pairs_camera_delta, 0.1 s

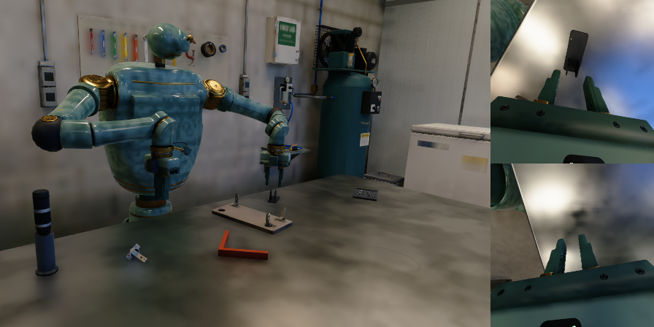R -256 96 1118, -4 98 20, 78 16 -61, 22. L 112 76 1431, -5 98 21, 95 11 -29, 40. Base. Camera 447, 4 -98 -21

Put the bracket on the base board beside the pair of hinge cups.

R: position x=+0 y=+0 z=+0 | L: position x=+0 y=+9 z=+2
